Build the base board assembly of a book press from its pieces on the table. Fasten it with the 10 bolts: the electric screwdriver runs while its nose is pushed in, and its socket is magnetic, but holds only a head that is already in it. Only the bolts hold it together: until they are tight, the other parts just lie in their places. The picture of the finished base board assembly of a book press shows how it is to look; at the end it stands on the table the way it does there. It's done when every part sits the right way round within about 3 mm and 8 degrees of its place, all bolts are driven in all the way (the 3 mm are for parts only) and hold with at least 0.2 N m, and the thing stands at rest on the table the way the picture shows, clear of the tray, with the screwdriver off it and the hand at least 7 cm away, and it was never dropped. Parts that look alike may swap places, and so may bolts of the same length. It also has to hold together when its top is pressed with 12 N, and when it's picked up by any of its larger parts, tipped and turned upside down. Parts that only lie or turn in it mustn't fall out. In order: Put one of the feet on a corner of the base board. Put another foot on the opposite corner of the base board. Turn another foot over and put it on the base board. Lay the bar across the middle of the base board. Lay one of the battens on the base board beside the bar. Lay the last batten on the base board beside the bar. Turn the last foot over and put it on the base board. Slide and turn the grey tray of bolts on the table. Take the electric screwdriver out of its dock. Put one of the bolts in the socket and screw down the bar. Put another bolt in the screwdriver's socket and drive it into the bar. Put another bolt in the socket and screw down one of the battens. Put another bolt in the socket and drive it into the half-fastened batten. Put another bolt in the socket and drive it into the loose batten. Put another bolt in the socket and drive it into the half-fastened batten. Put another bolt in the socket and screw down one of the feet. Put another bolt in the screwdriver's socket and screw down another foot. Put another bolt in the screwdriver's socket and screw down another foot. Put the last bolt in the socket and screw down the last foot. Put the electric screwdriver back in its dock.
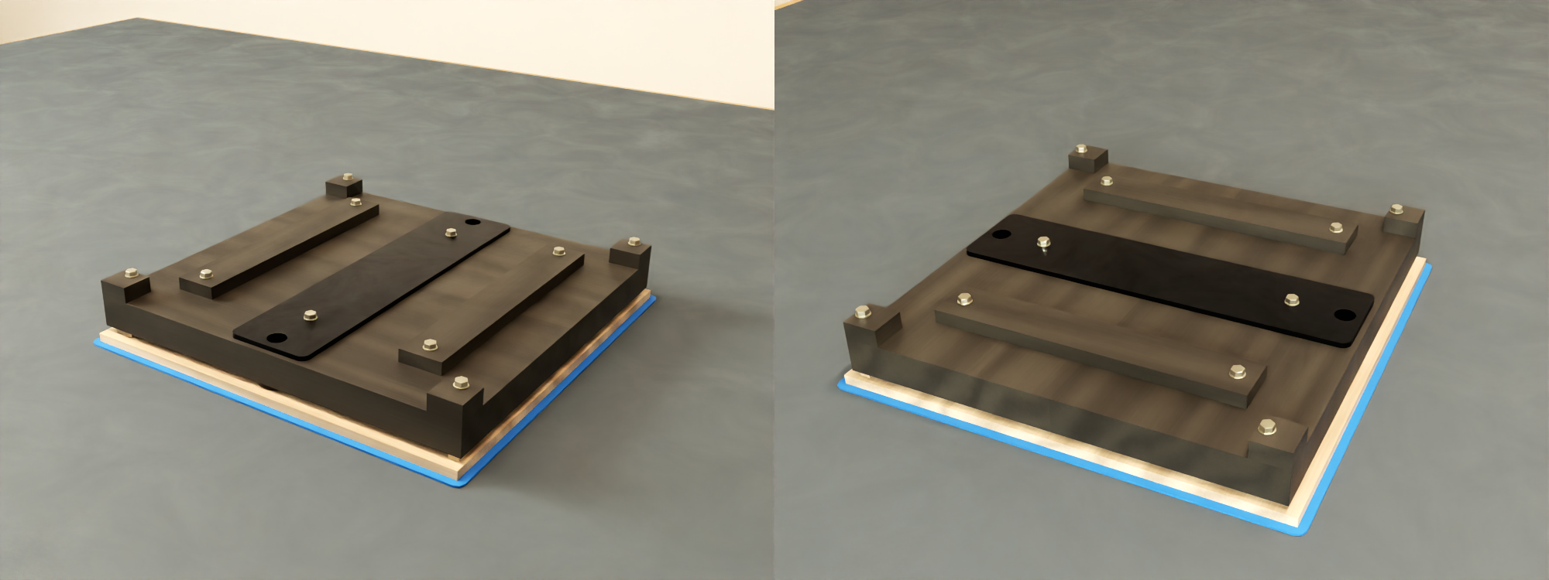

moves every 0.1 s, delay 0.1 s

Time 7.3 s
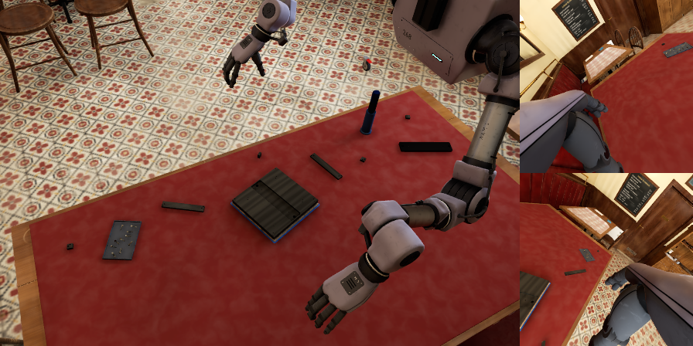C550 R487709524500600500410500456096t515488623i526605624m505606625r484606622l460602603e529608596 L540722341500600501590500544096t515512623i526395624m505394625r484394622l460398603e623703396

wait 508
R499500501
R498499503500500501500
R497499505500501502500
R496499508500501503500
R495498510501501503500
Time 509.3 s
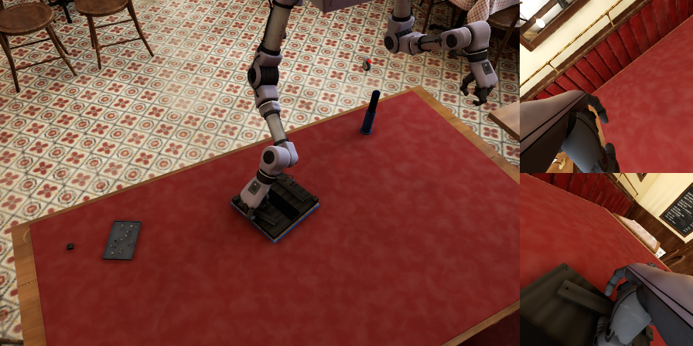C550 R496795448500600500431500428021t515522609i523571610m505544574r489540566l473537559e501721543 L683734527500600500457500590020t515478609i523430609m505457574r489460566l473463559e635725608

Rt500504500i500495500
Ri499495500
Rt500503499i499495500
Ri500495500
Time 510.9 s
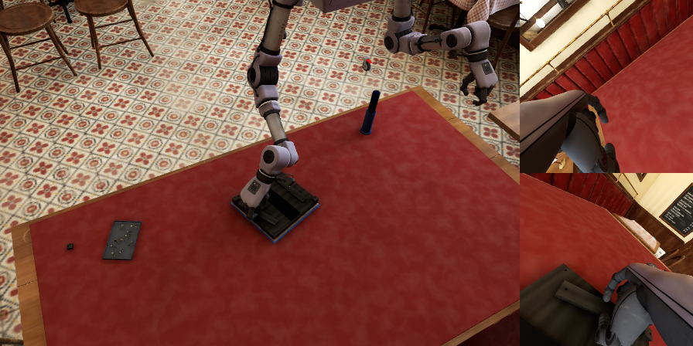C550 R496794448500600500431500428009t515528609i522560610m505544568r488541560l473539555e501721543 L683734527500600500457500590020t515478609i523430609m505457574r489460566l473463559e635725608

R501495501501507499500t502513495r500501499l500500499
R501496501501507499500t502513494i499487492m500500499r500500499l500500499
R501497501501507499500t502514494r500500499l500500499
R501498502501508499500t502515494i499486492m500501499r500500499l500500499
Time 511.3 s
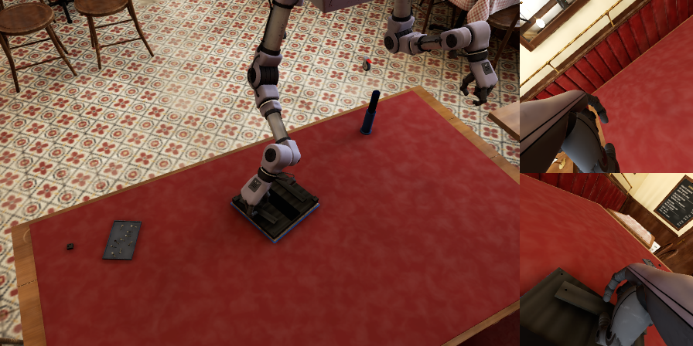C550 R496792449501600501425501434009t515528609i522559610m505544566r488542559l473539554e501721543 L683734527500600500457500590020t515478609i523430609m505457574r489460566l473463559e635725608

R501498502501508499500t502516493i499486491m500501499r500500499
R502498501501507499500i499485491m500500499r500500499l500501499
R501498500501505499500t503517492i499484490m500500499r500501499l500501499
Rm500500499r500501499
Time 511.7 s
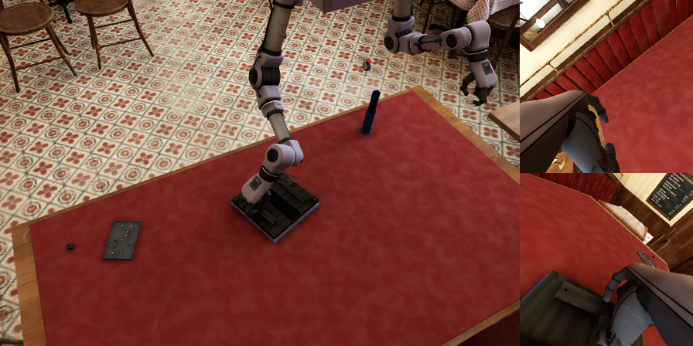C550 R497791449503600502418504443009t515528609i522559610m505545565r488542558l472539553e502721542 L683734527500600500457500590020t515478609i523430609m505457574r489460566l473463559e635725608

Rt503518491i499483489m500500499r500501499l500500499
Rm500500499r500500499
Rr500500499
Rm500501499
hold
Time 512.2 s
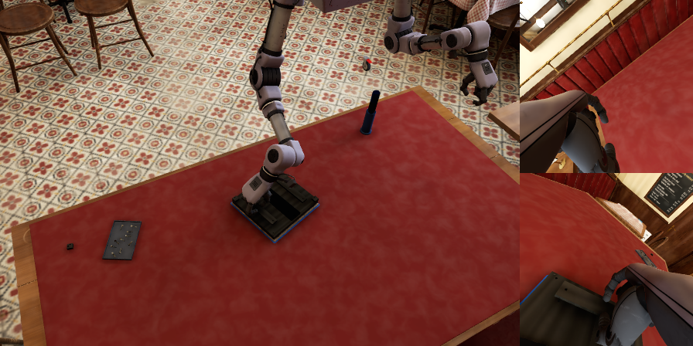C550 R497791449504600502417504445009t515528609i522559610m505545564r488543556l472540551e503721541 L683734527500600500457500590020t515478609i523430609m505457574r489460566l473463559e635725608

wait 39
Ri499483490
hold
hold
hold
hold
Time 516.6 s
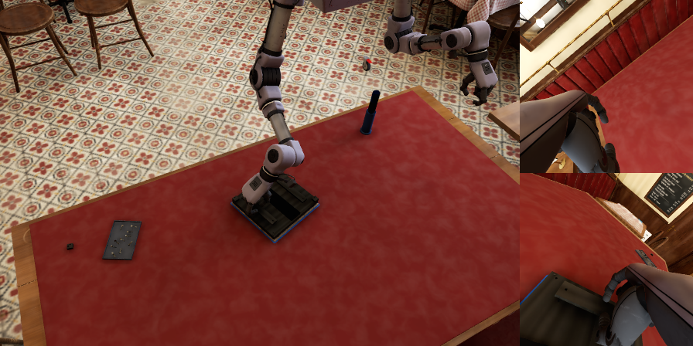C550 R497791449504600502417504445010t515528609i522559611m505545563r488543556l472540551e503721541 L683734527500600500457500590020t515478609i523430609m505457574r489460566l473463559e635725608

Ri499483489
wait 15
Rt504518491
hold
hold
hold
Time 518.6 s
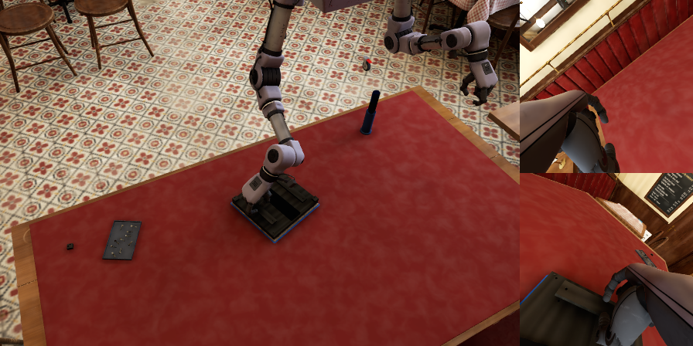C550 R497791449504600502417504445010t515528609i522559611m505545563r488543556l472540551e503721541 L683734527500600500457500590020t515478609i523430609m505457574r489460566l473463559e635725608

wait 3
Rt502518492
R502503502
R505506504500500501500
R505508505
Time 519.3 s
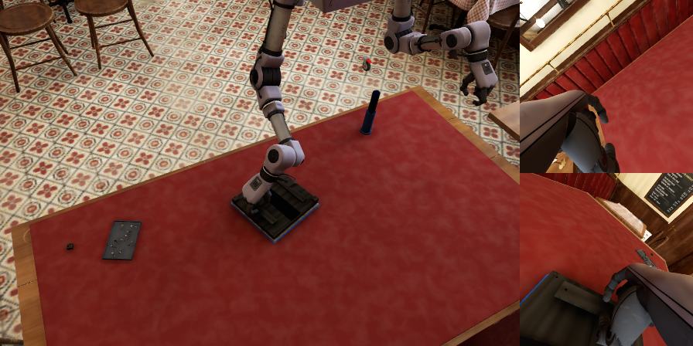C550 R497792450503600502417504445010t515528609i522559611m505545563r488543556l472540551e503721541 L683734527500600500457500590020t515478609i523430609m505457574r489460566l473463559e635725608

R504507503
R501505501
R500503499
R499503499
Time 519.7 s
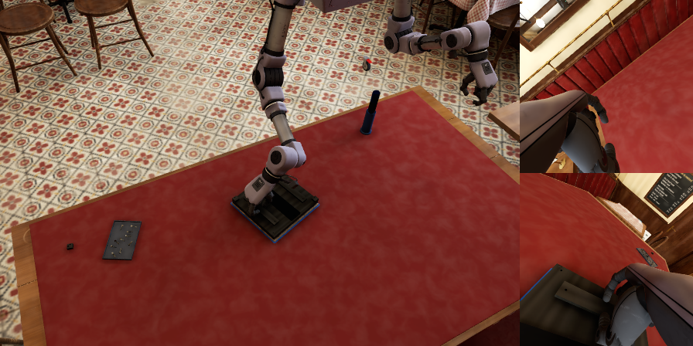C550 R498794451503600502417503445010t515528609i522559611m505545563r488543556l472540551e505722542 L683734527500600500457500590020t515478609i523430609m505457574r489460566l473463559e635725608

R499503500
R500502500
hold
hold
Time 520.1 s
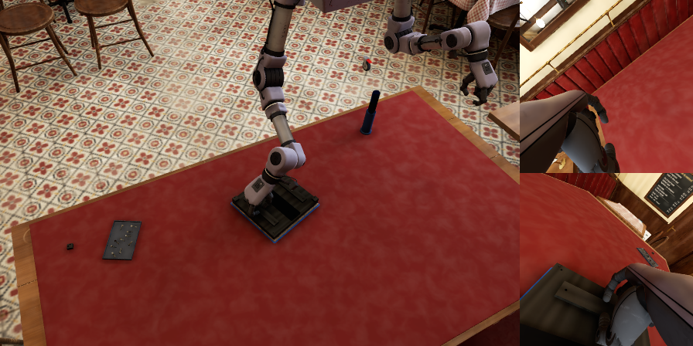C550 R498795451503600502417503445010t515528609i522559611m505545563r488543556l472540551e505722541 L683734527500600500457500590020t515478609i523430609m505457574r489460566l473463559e635725608

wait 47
Rt502513495i499488493
Rt501504499i500496498
Rt500499500i500501500
hold
R500501500t500498500i500502500m500500501
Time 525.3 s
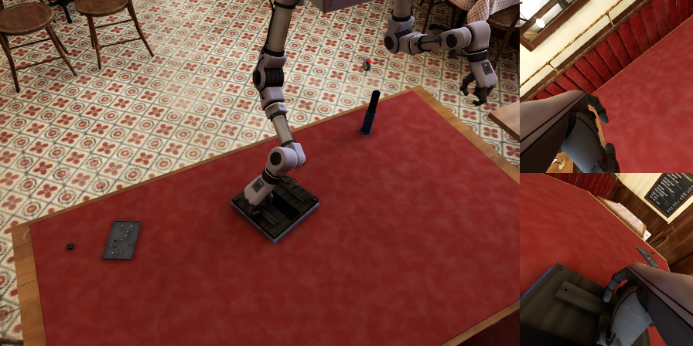C550 R498795451503600502417503445010t515528609i522559610m505545563r488543556l472540551e506722541 L683734527500600500457500590020t515478609i523430609m505457574r489460566l473463559e635725608

Rt500498500i500503500r500500501l500500501
Rt500496500i500507500m500499505r500498505l500499504
Rt500494499i501509499m500500506r500499505l500499504
Rt501494500i501508499m500500506r500499505l500499505
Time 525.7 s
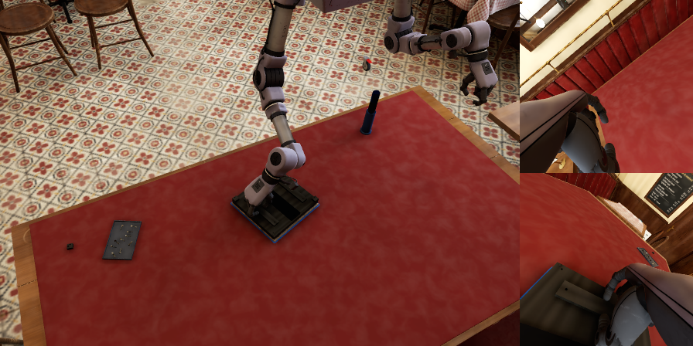C550 R498795451503600502417504445014t515525609i522563610m505545565r488542558l472539553e506722541 L683734527500600500457500590020t515478609i523430609m505457574r489460566l473463559e635725608

Rt500498500m500499505r500499505l500499504
Rt500501500m500499504l500499503
Rm500499503r500499503l500499502
hold
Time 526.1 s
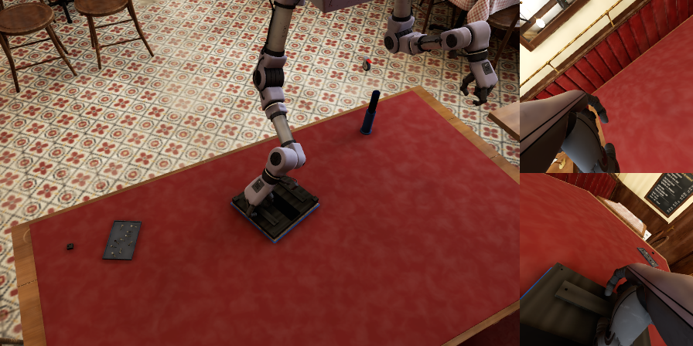C550 R498795451503600502417503445022t515520609i523571610m505544572r489541564l473538558e506722541 L683734527500600500457500590020t515478609i523430609m505457574r489460566l473463559e635725608

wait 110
Ri500499500
R500496500t500504500i499496500
R500490501t501503499i500497499
R500483500t501510497i499491496m500500498r500500498l500500498
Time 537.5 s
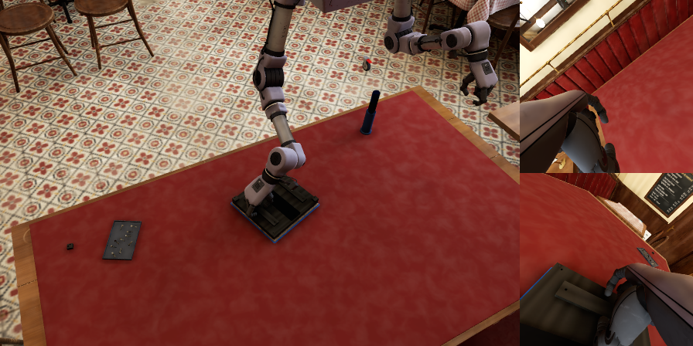C550 R498795451503600502417504445019t515522609i523570610m505544574r489540566l473537559e505722541 L683734527500600500457500590020t515478609i523430609m505457574r489460566l473463559e635725608

R499477500t502517494i499485493m500500497r500500497l500500497
R490471496500501500500t502517494i499485493m500500497r500500497
R478468493500503501500t499493503i500507504m500499500r500500499l500500499
R467467490500505501500t498487505i501512507m500500503r500500503l500500503
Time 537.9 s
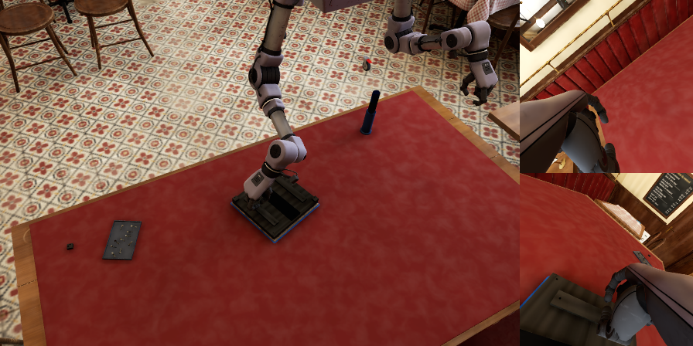C550 R497785450503600502416503445000t517539603i522555603m505544571r489540563l473537557e501721543 L683734527500600500457500590020t515478609i523430609m505457574r489460566l473463559e635725608

R462468489500505500500
R460470488500505500500
R460472489500506501500
R460472489500506501500
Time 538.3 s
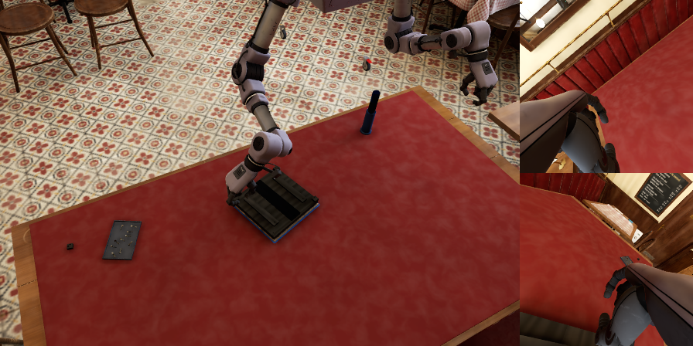C550 R484773446502600501413502450013t515527608i523566610m505543574r489540566l473537559e486714538 L683734527500600500457500590020t515478609i523430609m505457574r489460566l473463559e635725608

R461472489500505501500
R463473490500505501500
R467476491500505501500
R475482493
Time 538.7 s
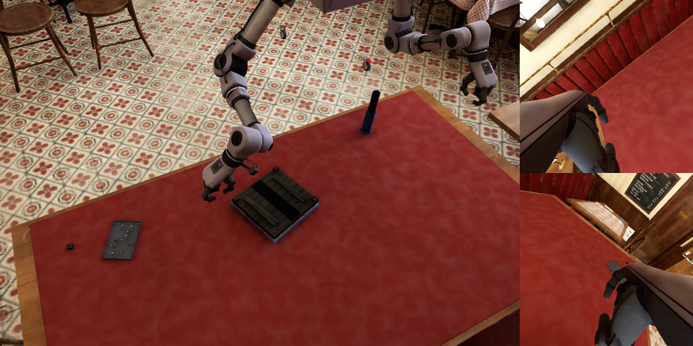C550 R466761442501600501409501458014t515526608i523567610m505544574r489540566l473537560e472703533 L683734527500600500457500590020t515478609i523430609m505457574r489460566l473463559e635725608

R484488495500502500500
R491494498500502500500
R497497499
hold
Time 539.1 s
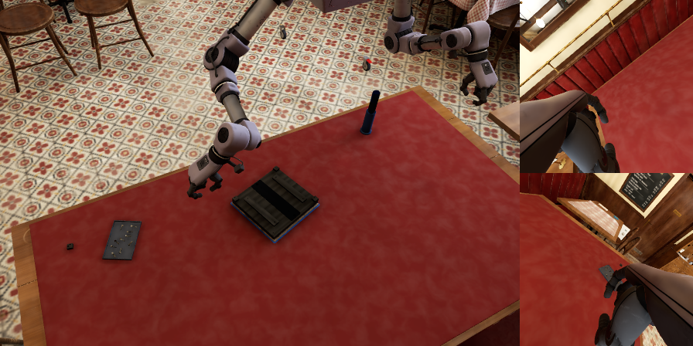C550 R456754439501600501407501463014t515526608i523567610m505544574r489540566l473537560e467697530 L683734527500600500457500590020t515478609i523430609m505457574r489460566l473463559e635725608

hold
hold
hold
B501498499
B503489495
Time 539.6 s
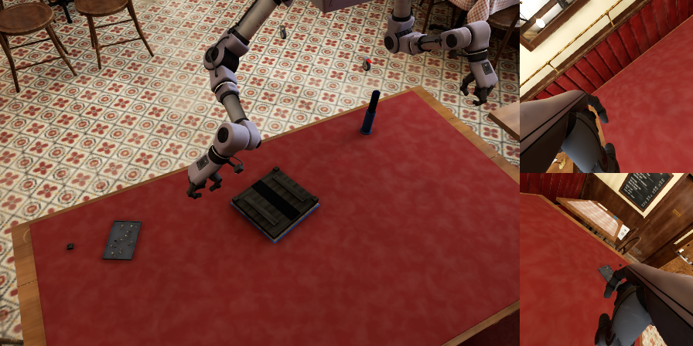C550 R456754439500600501407501463014t515526608i523567610m505544574r489540566l473537560e467697530 L683734527500600500457500590020t515478609i523430609m505457574r489460566l473463559e635725608

B506474488
B509460481
B512450477
B514445474
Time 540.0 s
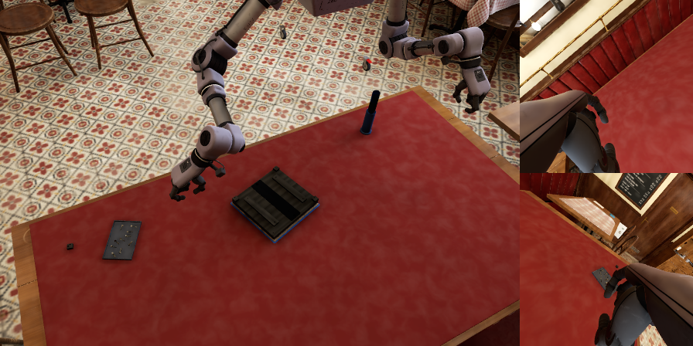C550 R440754436500600501406501467014t515526608i523567610m505544574r489540566l473537560e457697527 L670734514500600500461500592020t515478609i523430609m505457574r489460566l473463559e628725599

B513446475
B512450477
B510458481
B507470486
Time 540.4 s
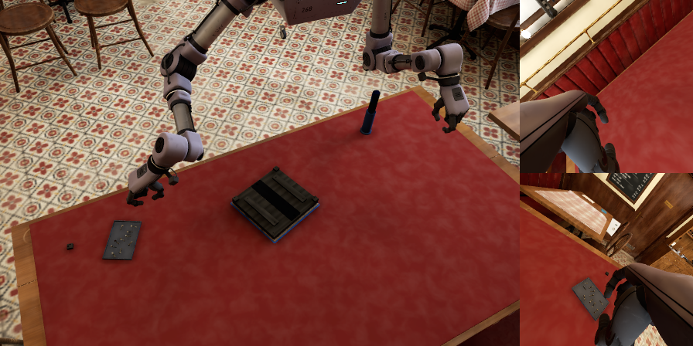C550 R410754431501600501404501474014t515526608i523567610m505544574r489540566l473537560e434697520 L645734492500600500467500595020t515478609i523430609m505457574r489460566l473463559e609725580

B503487493
B503493496
B506486493
B512471486
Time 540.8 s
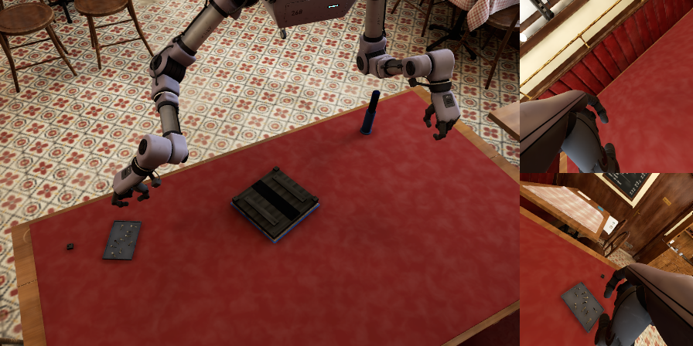C550 R402754430501600501403501476014t515526608i523567610m505544574r489540566l473537560e425697518 L638734486500600501470500595020t515478609i523430609m505457574r489460566l473463559e602725572

B517457479
B520448475
B521446474
B521447475
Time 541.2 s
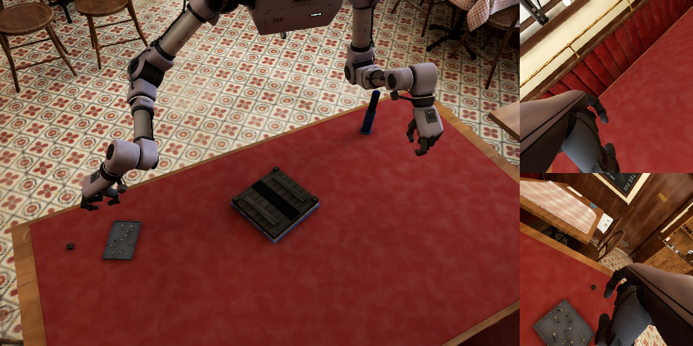C550 R381753426501600500402501481014t515526608i523567610m505544574r489540566l473537560e409697513 L620734469500600500475500597020t515478609i523430609m505457574r489460566l473463559e589725558

B518455479
B513466484
B508480490
hold
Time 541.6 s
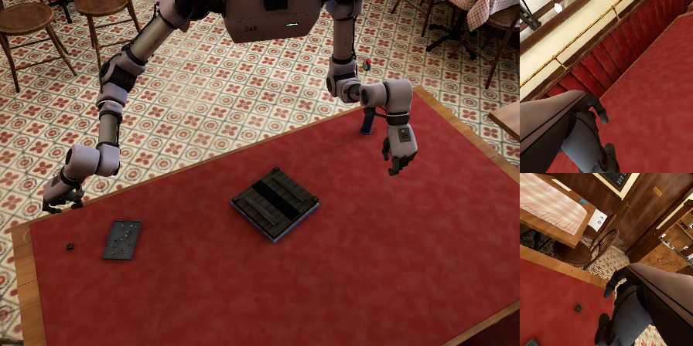C550 R353753423501600500401501488014t515526608i523567610m505544574r489540566l473537560e388697508 L595734449500600500482500598020t515478609i523430609m505457574r489460566l473463559e571725541

hold
hold
hold
hold
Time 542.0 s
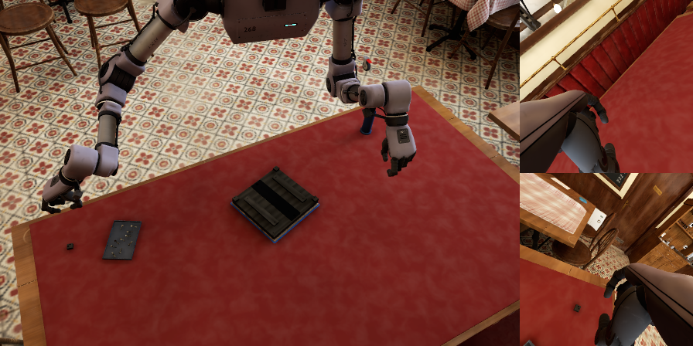C550 R353754423501600501401501488014t515526608i523567610m505544574r489540566l473537560e387697508 L595734449500600500482500598020t515478609i523430609m505457574r489460566l473463559e570725539

hold
hold
hold
hold
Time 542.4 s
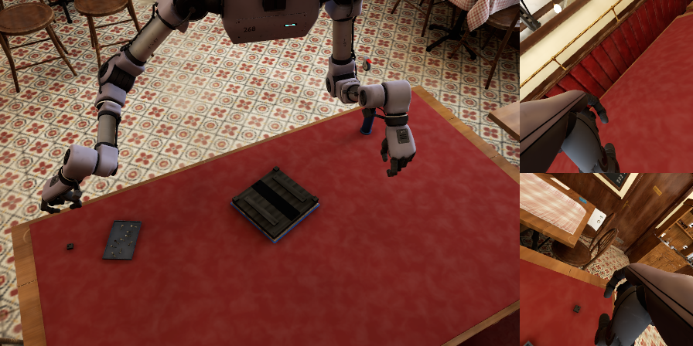C550 R353754423501600501401501488014t515526608i523567610m505544574r489540566l473537560e387697508 L595734449500600500482500598020t515478609i523430609m505457574r489460566l473463559e570725539

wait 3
R500504500 L500504500e500504500
R500511500e500511500 L500511500e500511500
R500518500e500519500 L500518500e500519500
R500524500e499525500 L500524500e500525500
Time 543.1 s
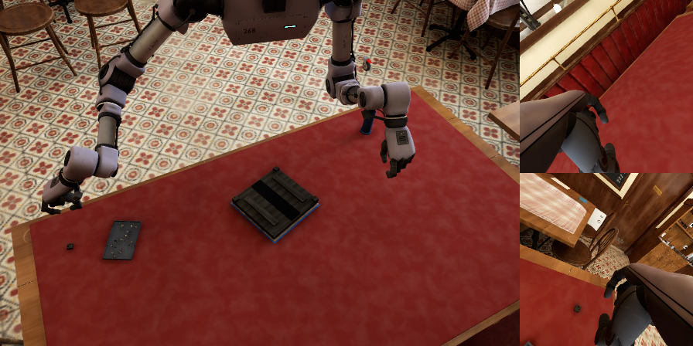C550 R353756423501600501401501488014t515526608i523567610m505544574r489540566l473537560e387699508 L595736449500600500482500598020t515478609i523430609m505457574r489460566l473463559e570727539

R500528500e499529500 L500528500e500529499
R500532500e499532500 L500532500e500534499
R500531500e497533501 L500531500e501536498
R500530500e495534501 L500531501e502539497
